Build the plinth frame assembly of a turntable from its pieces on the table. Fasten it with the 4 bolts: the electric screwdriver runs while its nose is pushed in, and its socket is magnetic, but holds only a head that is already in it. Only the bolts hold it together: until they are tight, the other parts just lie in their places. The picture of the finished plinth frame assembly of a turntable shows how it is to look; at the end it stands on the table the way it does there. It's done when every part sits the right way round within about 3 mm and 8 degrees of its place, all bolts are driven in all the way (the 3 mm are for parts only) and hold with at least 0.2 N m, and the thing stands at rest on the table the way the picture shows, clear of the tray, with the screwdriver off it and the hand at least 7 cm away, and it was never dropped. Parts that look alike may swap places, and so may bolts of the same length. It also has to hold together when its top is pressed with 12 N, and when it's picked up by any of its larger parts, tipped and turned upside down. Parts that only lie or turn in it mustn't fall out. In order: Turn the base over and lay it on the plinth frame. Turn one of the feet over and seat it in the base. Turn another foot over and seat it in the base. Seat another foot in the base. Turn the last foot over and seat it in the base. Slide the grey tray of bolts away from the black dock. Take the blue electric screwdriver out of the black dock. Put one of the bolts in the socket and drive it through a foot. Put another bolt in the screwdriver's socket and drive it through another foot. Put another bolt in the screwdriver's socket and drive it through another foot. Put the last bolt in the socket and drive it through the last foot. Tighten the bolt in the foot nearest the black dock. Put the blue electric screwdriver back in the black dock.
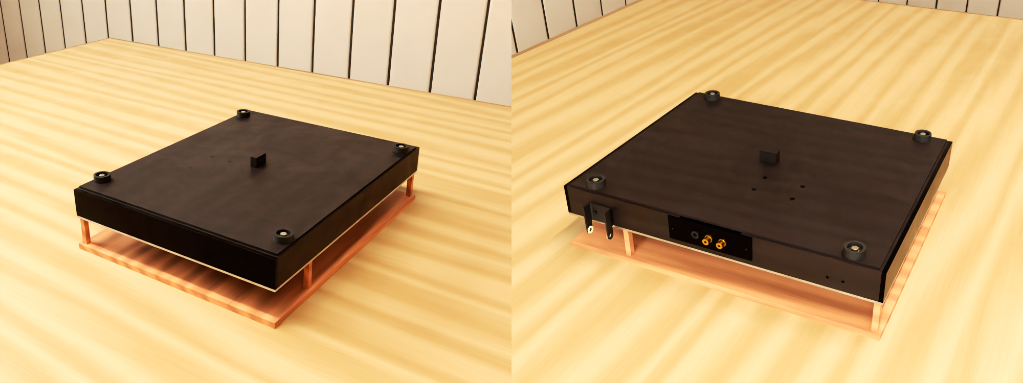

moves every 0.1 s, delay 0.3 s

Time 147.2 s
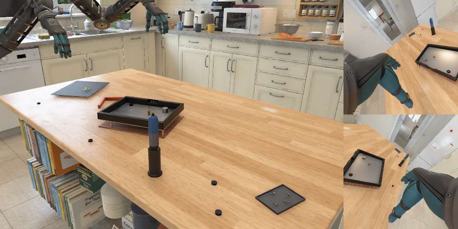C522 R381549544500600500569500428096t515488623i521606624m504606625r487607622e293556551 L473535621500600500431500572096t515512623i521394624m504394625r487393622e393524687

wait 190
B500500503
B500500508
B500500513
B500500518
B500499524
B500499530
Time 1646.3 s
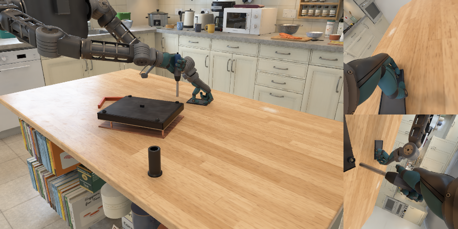C522 R514571555591532474527503596000t565596578i521532575m505529562r489531564e378535528 L534627600491600501401491507015t518475606i517432608m507457574r490460566e448571665

hold
L499500501
hold
L500500500
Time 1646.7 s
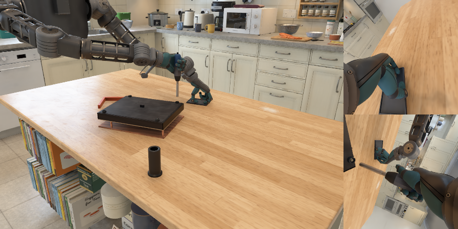C522 R514571555591532474527503596000t565596578i521532575m505529562r489531564e378535528 L533627601491600501401491507015t518475606i517431607m507457574r490460566e447571667

hold
Le492507491
Li500501501
hold
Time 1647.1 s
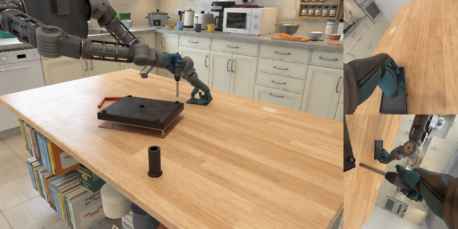C522 R514571555591532474527503596000t565596578i521532575m505529562r489531564e378535528 L532627601491600501401491507015t518475606i517431607m507457574r490460566e447571667

hold
hold
L500499500i500500499
L500498499i500499499
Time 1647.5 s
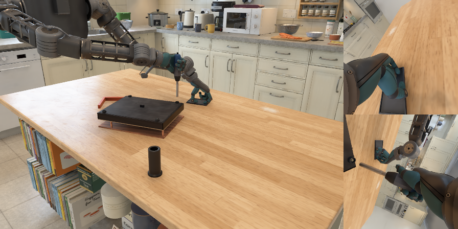C522 R514571555591532474527503596000t565596578i521532575m505529562r489531564e378535528 L533627601491600500401491507015t518475606i517432608m507457574r490460566e445573665

L500496499
L501493502498500499500
L502490505496500498500
L503488511494500496500
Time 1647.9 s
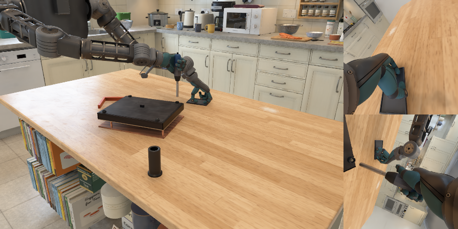C522 R514571555591532474527503596000t565596578i521532575m505529562r489531564e378535528 L532627601491600501401491507015t518475606i517432607m507457574r490460566e445573665

L505487514491500495500
L504490513491500496500
L503493509493500497500
L502496504497500498500
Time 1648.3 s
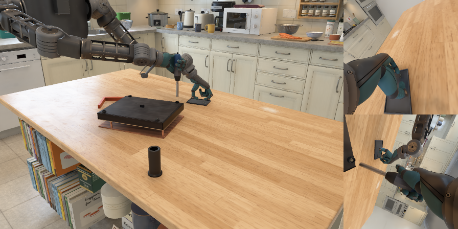C522 R514571555591532474527503596000t565596578i521532575m505529562r489531564e378535528 L533622604495600494400495507015t518475606i517431607m507457574r490460566e444573669

hold
hold
hold
hold
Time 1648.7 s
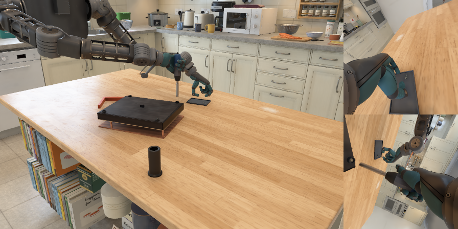C522 R514571555591532474527503596000t565596578i521532575m505529562r489531564e378535528 L535620606499599487400500508015t518475606i517431607m507457574r490460566e442574675

L500500500
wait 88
Lt500499500i500501500
L500500500500499500500t499498500i500502500m500500499
L500500501500496500500t500496499i501503499m500500497r500500497
L500500501501492500500t500494498i501505498
L500500500501489500500t501494498i501505498m500500497r500500497
L500499500502485500500t501493498i501507498m500500497r500500497
L500499500503482501500t501493498i501506498m500500497r500500497
L499499500503480501500t501494499i501506499m500500497r500500497
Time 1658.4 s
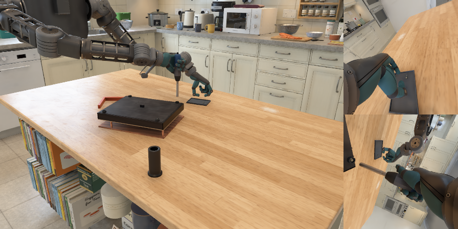C522 R514571555591532474527503596000t565596578i521532575m505529562r489531564e378535528 L535620607499599487400500504011t517472606i518434607m507457572r490460564e441575674

L499500500503480501500t500495499m500500497r500499497
L498500500503480501500t500499500i500502501m500500497r500499497
L499500500503480501500t499505504i499497504m500500507r500500507
L499500499503480501500m500501507r500501506
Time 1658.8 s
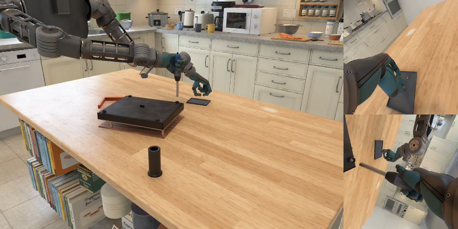C522 R514571555591532474527503596000t565596578i521532575m505529562r489531564e378535528 L534620607501599489402499482000t518463603i519441604m507457569r490460560e440576667

L499502499504480501500t499504502m500500503r500501506
L499502499504480501500m500500502r500500503
L500503499503480500500
L501502500503482500500
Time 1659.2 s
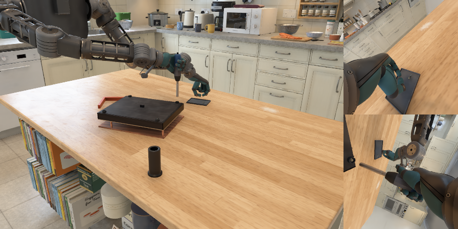C522 R514571555591532474527503596000t565596578i521532575m505529562r489531564e378535528 L534620607502600494412499452000t518464606i519441608m507457572r490460563e441576658

L501502500503484501500m499499501
L500501500502487501500
L500501500501491500500
L499501501501495500500
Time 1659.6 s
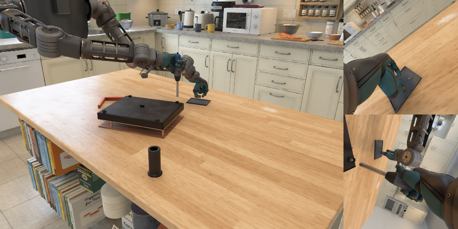C522 R514571555591532474527503596000t565596578i521532575m505529562r489531564e378535528 L534621607502600499429501430001t517466606i518441608m507457574r490460566e443573648

hold
hold
hold
hold
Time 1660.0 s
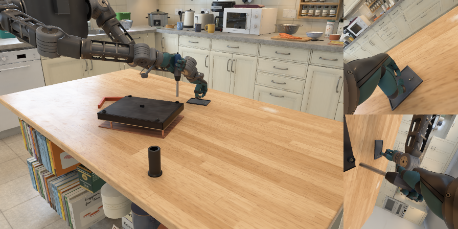C522 R514571555591532474527503596000t565596578i521532575m505529562r489531564e378535528 L534621608502600501439502421002t517466606i518440608m506457574r490460566e445571643

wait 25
L501500500
L501501499
L502501499
L502502498
L503503498499499500500
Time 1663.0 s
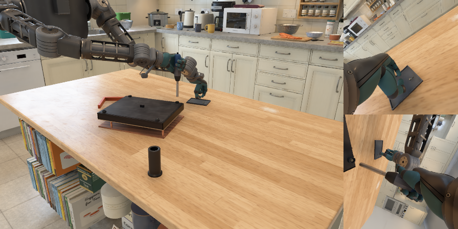C522 R514571555591532474527503596000t565596578i521532575m505529562r489531564e378535528 L534621608501600501440502420002t517466606i518440608m506457574r490460566e445571643

L503504497
L504503497
L504503496500500501500
L505503496
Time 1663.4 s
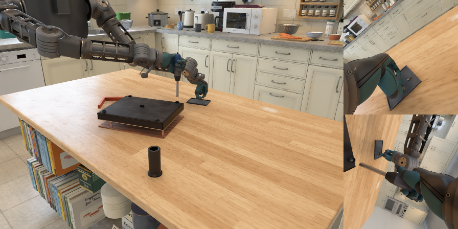C522 R514571555591532474527503596000t565596578i521532575m505529562r489531564e378535528 L534622607501600501440502420002t517466606i518440608m506457574r490460566e445570642

L505503497
L504503498499499500500
L504504498
L504504498
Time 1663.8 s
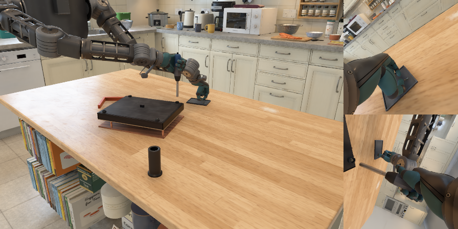C522 R514571555591532474527503596000t565596578i521532575m505529562r489531564e378535528 L536624605500600501440501420002t517466606i518440608m506457574r490460566e447568640

L504503498
L502503499
L501503499
L501503499
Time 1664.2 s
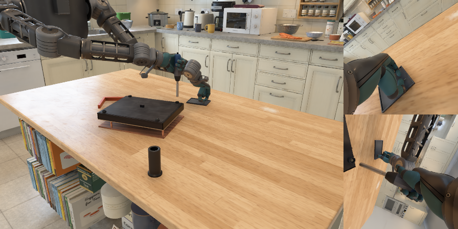C522 R514571555591532474527503596000t565596578i521532575m505529562r489531564e378535528 L538625605500600500441500419002t517466606i518440608m506457574r490460566e448566638

L501503499
L501503499
L501503500
L500503500
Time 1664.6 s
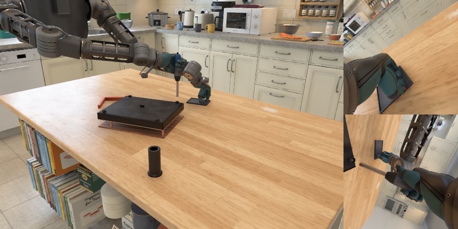C522 R514571555591532474527503596000t565596578i521532575m505529562r489531564e378535528 L538627604500600500441500419002t517466606i518440608m506457574r490460566e449565637

L500503500
L500503499
L500499499
hold
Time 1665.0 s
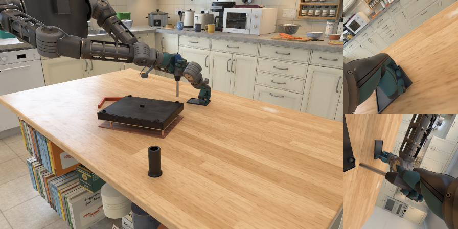C522 R514571555591532474527503596000t565596578i521532575m505529562r489531564e378535528 L538628604500600500441500419002t517466606i518441608m506457574r490460566e449565636

L500500500
hold
hold
hold
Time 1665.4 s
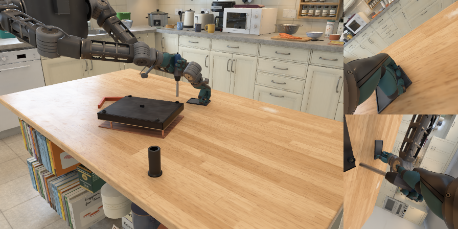C522 R514571555591532474527503596000t565596578i521532575m505529562r489531564e378535528 L538628604500600500441500419002t517466606i518441608m506457574r490460566e449565636

hold
Li499499500
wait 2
L500499499
hold
L499499500
hold
Li500501500
hold
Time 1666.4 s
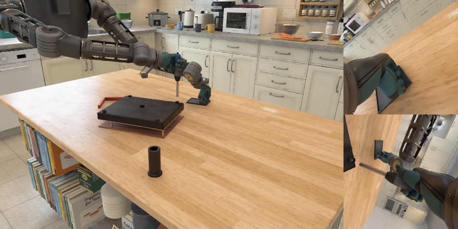C522 R514571555591532474527503596000t565596578i521532575m505529562r489531564e378535528 L538627604500600500441500419002t517466606i518440608m506456574r490460566e449564636

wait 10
L501501500
L501502500
L500503500
L500500500
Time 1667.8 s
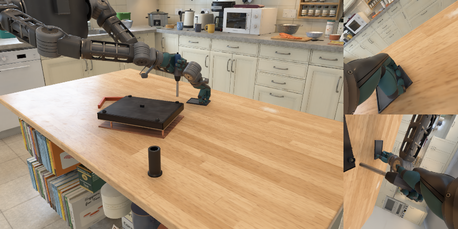C522 R514571555591532474527503596000t565596578i521532575m505529562r489531564e378535528 L538627604500600500441500419002t517466606i518440608m506456574r490460566e449565636

hold
Li500499500
hold
hold
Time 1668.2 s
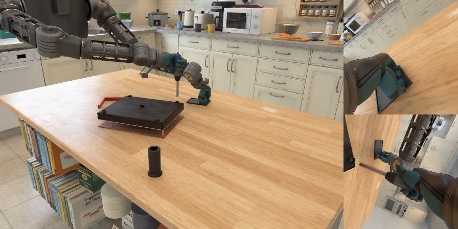C522 R514571555591532474527503596000t565596578i521532575m505529562r489531564e378535528 L538628604500600500441500419002t517466606i518441608m506457574r490460566e449565636

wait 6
L501501501
L502501502
L502501502i500500501
L501501502
hold
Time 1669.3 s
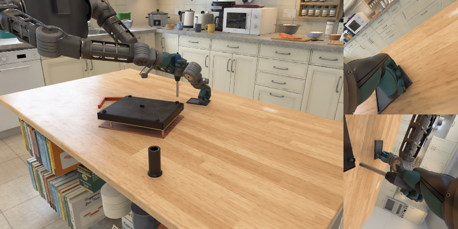C522 R514571555591532474527503596000t565596578i521532575m505529562r489531564e378535528 L538628604500600500441500419002t517466606i518440607m506456574r490460566e449565636

L500502501i499499501
hold
hold
Li499498502
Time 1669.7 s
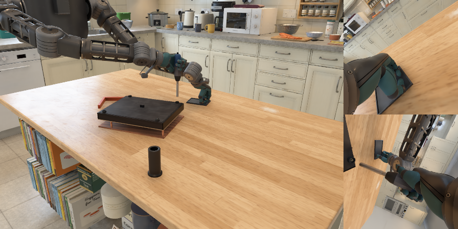C522 R514571555591532474527503596000t565596578i521532575m505529562r489531564e378535528 L539628605500600500441500419001t517466606i518441607m506456574r490460566e449565637

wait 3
L500503501i499497502
L500504501i499499501
Lt500497499i500502500m500500499r500500499
L499505500t501495498i501504499m501500497r500500497
Lt501493497i501505498
L498504499i501504499m500500497r500500497
L498504499i500503500m500500497r500500497
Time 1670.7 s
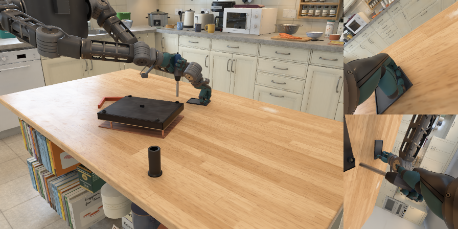C522 R514571555591532474527503596000t565596578i521532575m505529562r489531564e378535528 L539628605501600500441500419001t517465606i518442607m506457574r490460566e449564637

Lt500498500m500500497r500500497
L498505500i500503500m500500497r500500497
Lm500500497r500500497
L497506499t500499500i500502500m500500497
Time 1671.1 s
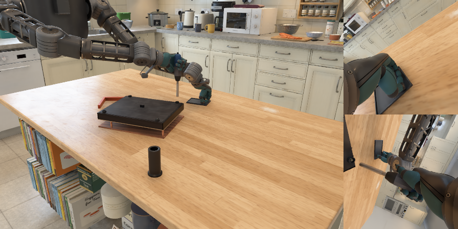C522 R514571555591532474527503596000t565596578i521532575m505529562r489531564e378535528 L539628605501600500441500419000t518460603i519446605m506457569r490460562e449564636

Lt500498500m500500497r500499498
Lt500497499i500503499m500499498
Lt500496499m500499498
Lr499499499
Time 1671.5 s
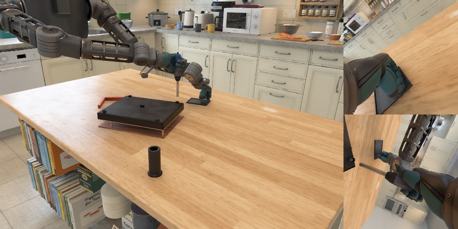C522 R514571555591532474527503596000t565596578i521532575m505529562r489531564e378535528 L540628605501600500441501419000t518460604i519446605m507456565r490460558e449564636

Lm500499499
Li501504499r500499499
Lr500498499
hold
hold
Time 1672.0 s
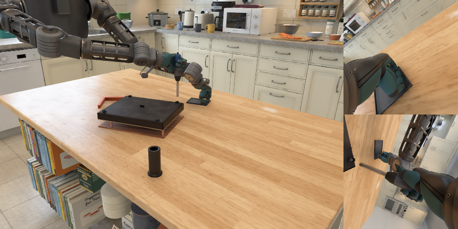C522 R514571555591532474527503596000t565596578i521532575m505529562r489531564e378535528 L540628605501600500441501419000t518460604i519446605m507455563r490458557e449564636

L498505499e496500491
hold
hold
L497506500500500501500
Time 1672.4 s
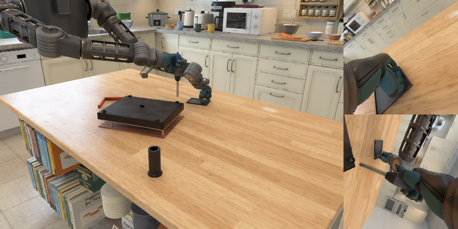C522 R514571555591532474527503596000t565596578i521532575m505529562r489531564e378535528 L539628605501600500441501419000t518460604i520446605m507455563r490456556e449564636

L497505500
L497502500
L498499500
L498495500
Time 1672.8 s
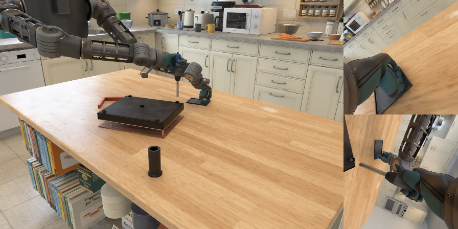C522 R514571555591532474527503596000t565596578i521532575m505529562r489531564e378535528 L540628605501600500441500419000t518460604i520446605m507455563r490456556e448565635

L499490500t500496498i500505498
L500487499
L501489499
L500494499t501495498
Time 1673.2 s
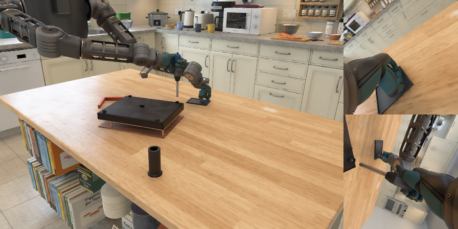C522 R514571555591532474527503596000t565596578i521532575m505529562r489531564e378535528 L539628605500600500441500419000t518460605i520446606m507455563r490456556e448565635

Li501505497
hold
hold
hold
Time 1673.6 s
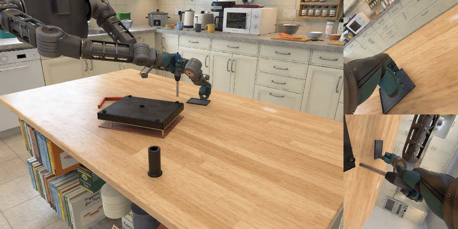C522 R514571555591532474527503596000t565596578i521532575m505529562r489531564e378535528 L539623605500600500441500419000t518460605i519447607m507455563r490456556e448565635

hold
hold
hold
hold
hold
hold
hold
hold
hold
hold
hold
hold
hold
hold
hold
hold
hold
hold
hold
Lt500496498
hold
hold
hold
Li501506496
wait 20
Lt500496499
hold
hold
hold
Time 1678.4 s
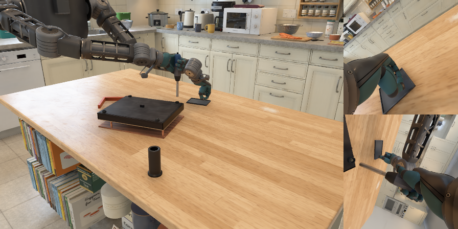C522 R514571555591532474527503596000t565596578i521532575m505529562r489531564e378535528 L539623605500600500441500419000t518460605i519447607m507455563r490456556e448565635

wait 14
L499498500
L496495500500502500500
L491492501500504500500
L483490501500508500500e487519520
L474490501500511500500
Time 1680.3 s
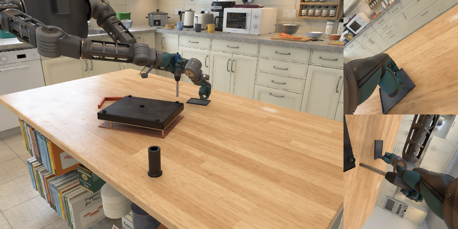C522 R514571555591532474527503596000t565596578i521532575m505529562r489531564e378535528 L539623605500600500441500419000t518459605i519447607m507455563r490456556e447566635

L466492502501515500500
L461495502501517500500
L459498502500518500500
L459499503500518500500
